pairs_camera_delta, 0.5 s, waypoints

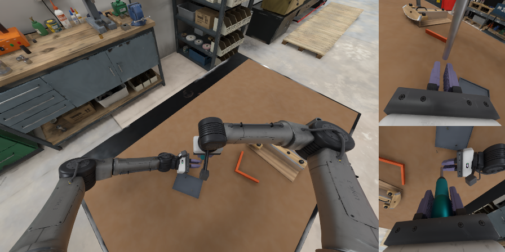R 61 105 508, -1 48 88, -100 0 -1, 34. L 42 204 678, 96 13 23, 0 86 -50, 12. Base. Head 0 60. Camera 765, 0 -50 -87

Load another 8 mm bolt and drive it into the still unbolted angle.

R: position x=+0 y=-8 z=-15 grip=-34 | L: position x=-32 y=+4 z=+6 | base forward=+0 left=+0 turn_left=+0.0
